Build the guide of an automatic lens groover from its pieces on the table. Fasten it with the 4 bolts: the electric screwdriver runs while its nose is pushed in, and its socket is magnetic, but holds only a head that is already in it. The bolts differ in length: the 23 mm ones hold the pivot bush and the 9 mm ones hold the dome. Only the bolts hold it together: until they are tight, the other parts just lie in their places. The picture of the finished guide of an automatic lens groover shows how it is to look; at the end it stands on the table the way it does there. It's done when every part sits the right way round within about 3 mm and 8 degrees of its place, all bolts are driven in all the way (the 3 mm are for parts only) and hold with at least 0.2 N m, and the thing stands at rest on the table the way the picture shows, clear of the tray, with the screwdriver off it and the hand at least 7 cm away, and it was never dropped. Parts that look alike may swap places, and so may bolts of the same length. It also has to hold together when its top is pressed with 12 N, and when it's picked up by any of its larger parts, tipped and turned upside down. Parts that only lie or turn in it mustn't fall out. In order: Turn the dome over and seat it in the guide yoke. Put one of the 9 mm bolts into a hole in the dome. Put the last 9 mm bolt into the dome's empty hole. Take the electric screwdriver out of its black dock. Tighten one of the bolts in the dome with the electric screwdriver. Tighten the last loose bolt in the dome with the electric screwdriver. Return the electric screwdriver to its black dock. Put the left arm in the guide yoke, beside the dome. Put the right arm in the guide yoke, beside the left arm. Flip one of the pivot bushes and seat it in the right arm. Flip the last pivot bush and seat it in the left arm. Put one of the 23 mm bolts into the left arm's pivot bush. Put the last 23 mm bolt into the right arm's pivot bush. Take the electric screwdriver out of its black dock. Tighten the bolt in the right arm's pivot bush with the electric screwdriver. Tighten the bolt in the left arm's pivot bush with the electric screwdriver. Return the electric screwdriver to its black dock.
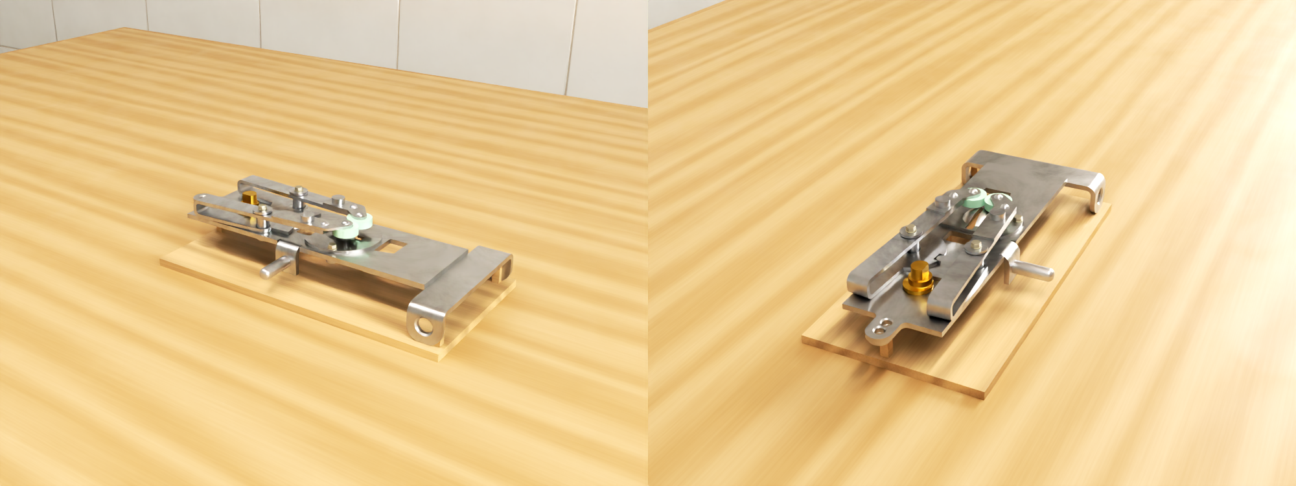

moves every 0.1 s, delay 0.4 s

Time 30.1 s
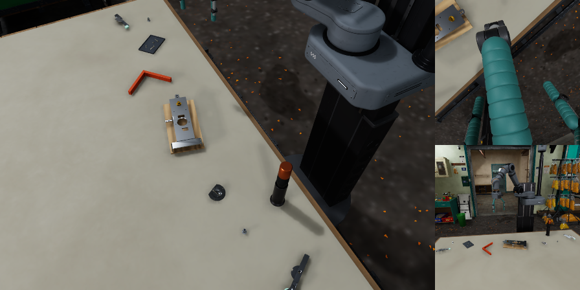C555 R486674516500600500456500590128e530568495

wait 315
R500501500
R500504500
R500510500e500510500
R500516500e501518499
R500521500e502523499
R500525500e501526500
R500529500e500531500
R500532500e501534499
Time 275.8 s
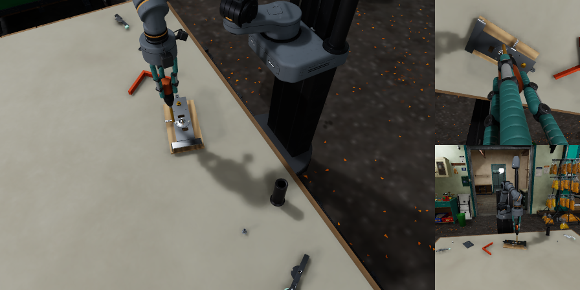C555 R455703450500600500400500507036e493610492

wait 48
R501500501
R502502503
R503503504
R504504504
R503504503
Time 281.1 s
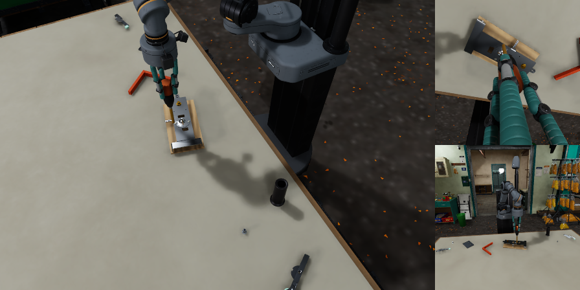C555 R456704450500600500400500507036e493610491

R501502501
hold
R500500500
R500500500501500501500
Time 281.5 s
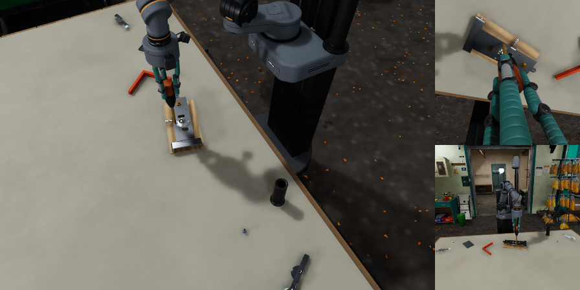C555 R457705451500600500400500507036e493609492

hold
R501499500500500500500
hold
hold
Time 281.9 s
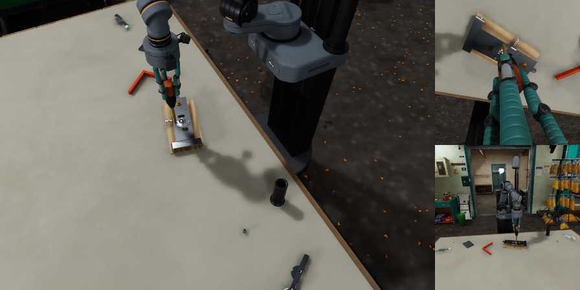C555 R457706451500600500400500507036e493610492

hold
hold
hold
hold
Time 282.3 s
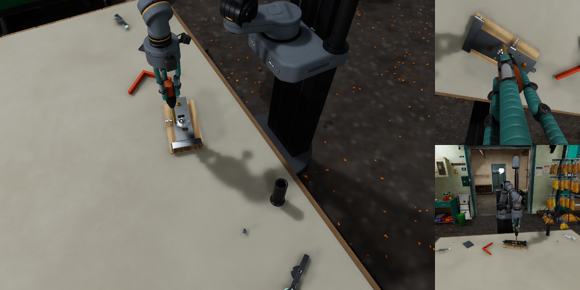C555 R457706451500600501400500507036e493610492

hold
R500500500
R500502500
R500504500e500507502
R500499500e500500500
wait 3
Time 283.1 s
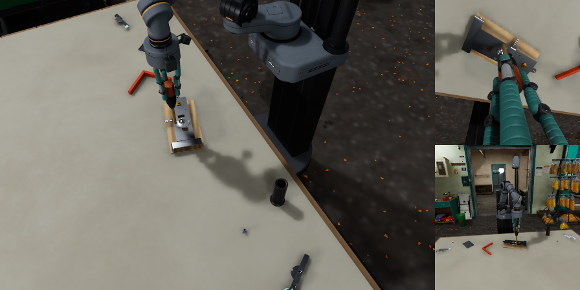C555 R457707451500600501400500507036e493610492

hold
hold
hold
R500501500
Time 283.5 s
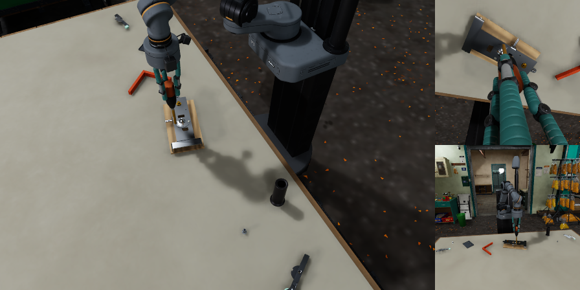C555 R457707451500600501400500507036e493610492

R500503500
R500504500
R500504500
hold
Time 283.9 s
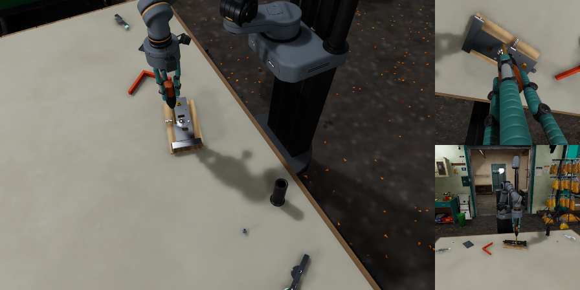C555 R457707451500600501400500507036e493610492

hold
hold
R499503499
hold
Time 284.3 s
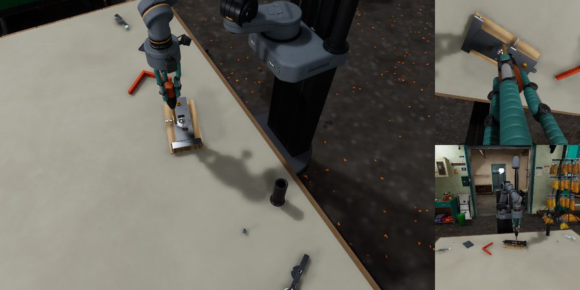C555 R457708452500600501400500507036e493610491

hold
R499503500
hold
hold
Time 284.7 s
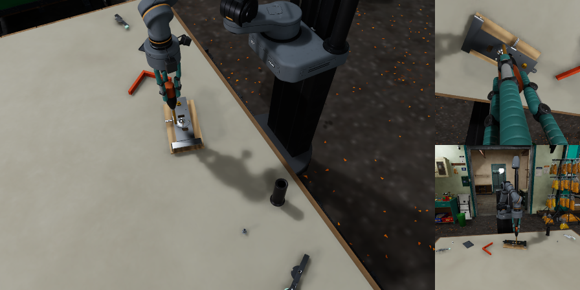C555 R457708452500600501400500507036e493610491

hold
R499503499
hold
hold
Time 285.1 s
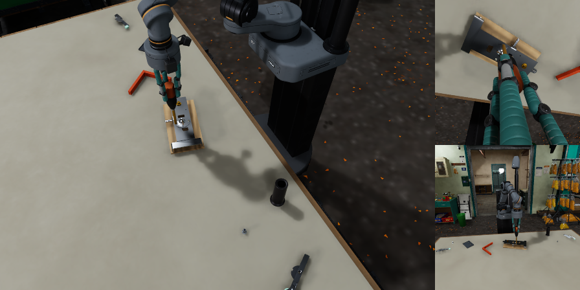C555 R457708452500600501400500507036e493610491

hold
hold
hold
hold
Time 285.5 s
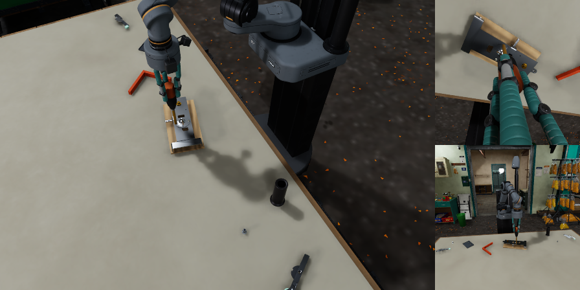C555 R457709452500600501400500507036e493610491

R500503500
hold
hold
R499503500
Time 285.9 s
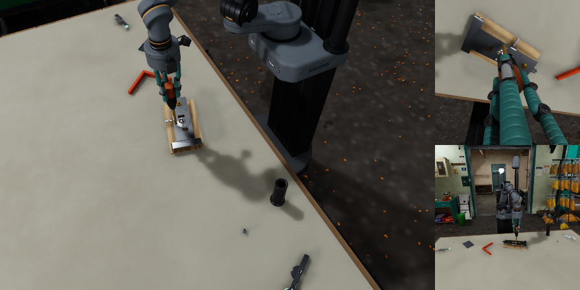C555 R457709452500600501400500507036e493610491

hold
hold
R499503499
hold
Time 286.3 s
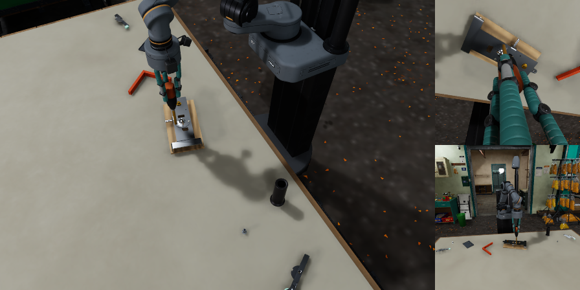C555 R457709452500600501400500507036e493610491

hold
R499503500
hold
R500503500
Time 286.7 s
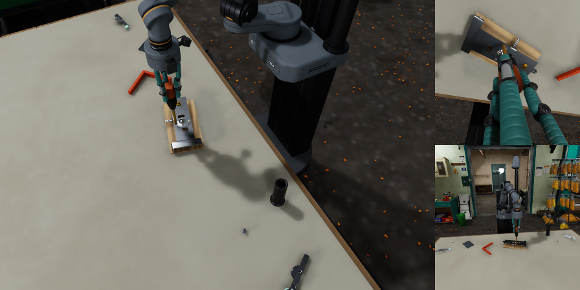C555 R457709452500600501400500507036e493610491

hold
R499504499
hold
hold
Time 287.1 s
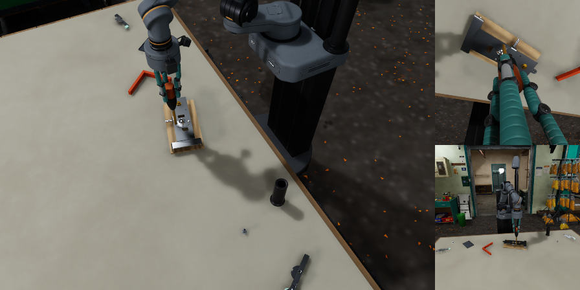C555 R457709452500600501400500507035e492610491

hold
hold
hold
hold
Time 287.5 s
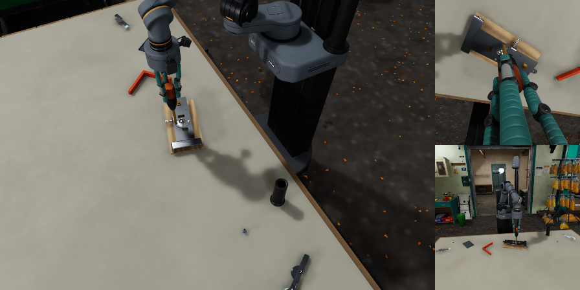C555 R457709452500600501400500507035e492610491

hold
hold
hold
hold
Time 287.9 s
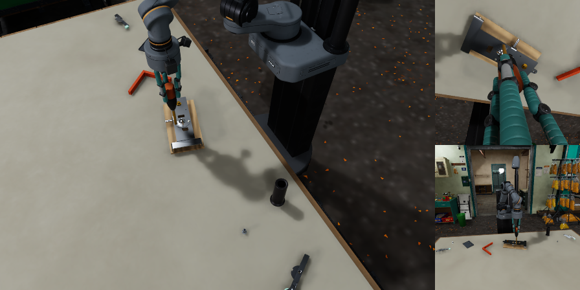C555 R457709452500600501400500507035e492610491

Re504496493
R499502500
R500497499e502493497
R500491499e500488499
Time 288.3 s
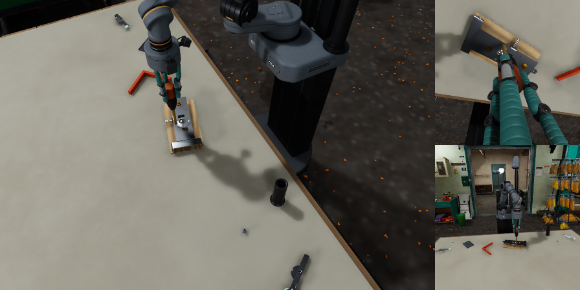C555 R457709452500600501400500507035e492610491

R499489500e500486500
R500490500
hold
hold
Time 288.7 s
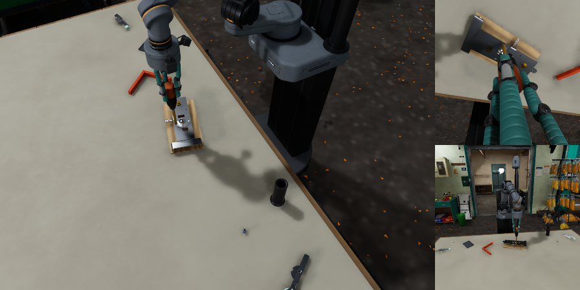C555 R457708452500600501400500507035e494608489

hold
hold
hold
hold
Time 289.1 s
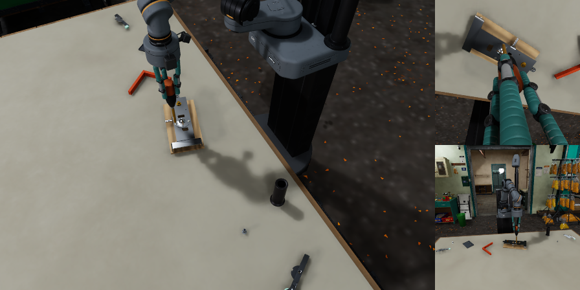C555 R457705452500600501400500507035e494605489

hold
hold
hold
hold
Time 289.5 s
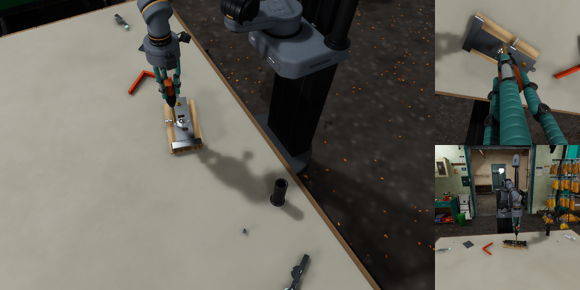C555 R457705451500600501400500507035e494605489

R501497500
R503492500
R507487500
R515485502
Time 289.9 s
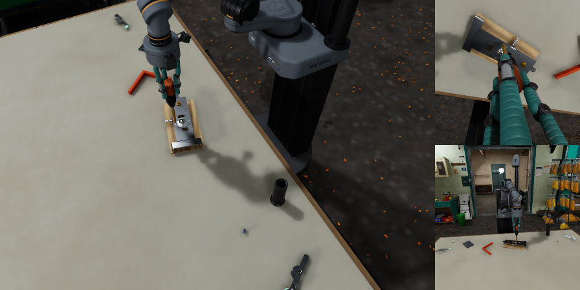C555 R457705451500600501400500507035e494605489

R521488503
R520498502
R516507501
R509510501
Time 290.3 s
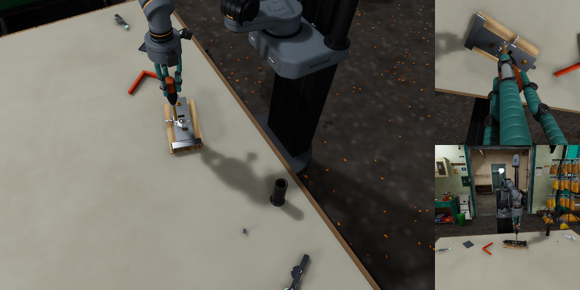C555 R458703451500600500400500507035e495604490

R504507500
R502502500
hold
hold
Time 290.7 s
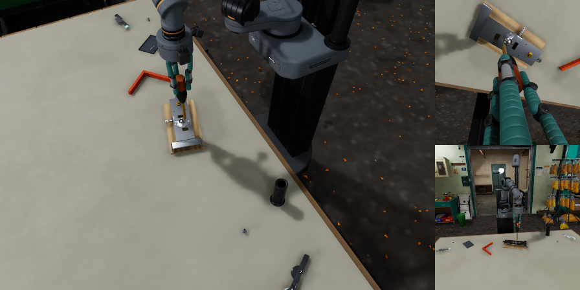C555 R467702452499600501400499507035e501601493

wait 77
R501500501
R502501501
R502502502
R503504503
R504505504
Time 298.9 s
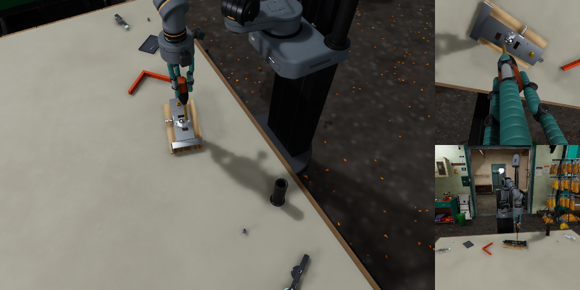C555 R468703452500600501400500507035e501602493

R503504503
hold
R501500500
R500500500
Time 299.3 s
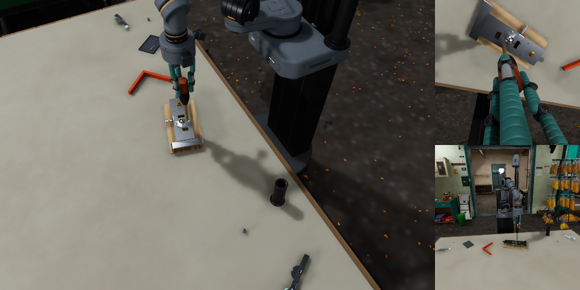C555 R469705453500600501400500507035e501601493

hold
hold
hold
hold
